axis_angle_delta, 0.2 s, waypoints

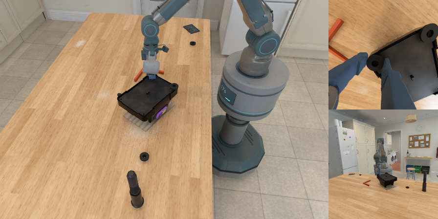R 570 -99 138, 3 8 -100, 28 96 8, 39. Base. Camera 847 727 858, -26 -62 -74, -92 38 0

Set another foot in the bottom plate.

position: 0.0 -0.1 -0.3; gripper: 3.6
